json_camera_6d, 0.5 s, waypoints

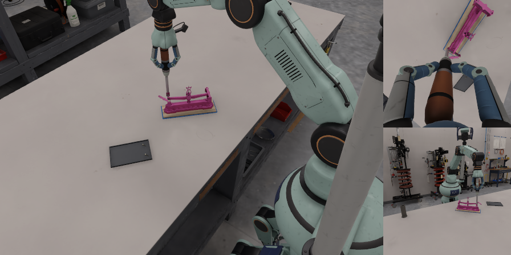R -97 -237 1070, -3 66 75, 16 74 -65, 22, tips 0 -25 145, 14 7 143, -14 6 144. Base. Camera 836, -1 -69 -73
{"arm": {"position": [-0.097, -0.237, 1.070], "rotation": [0.986, -0.104, 0.129, 0.163, 0.741, -0.651], "gripper": 0.022, "thumb": [0.000, -0.025, 0.145], "index": [0.014, 0.007, 0.143], "middle": [-0.014, 0.006, 0.144]}, "base": [0.000, 0.000, 0.000]}

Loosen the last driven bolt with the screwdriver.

{"arm": {"position": [-0.098, -0.235, 1.070], "rotation": [0.986, -0.106, 0.127, 0.163, 0.738, -0.655], "gripper": 0.007, "thumb": [-0.001, 0.006, 0.127], "index": [-0.009, -0.012, 0.124], "middle": [0.010, -0.014, 0.124]}, "base": [0.000, 0.000, 0.000]}
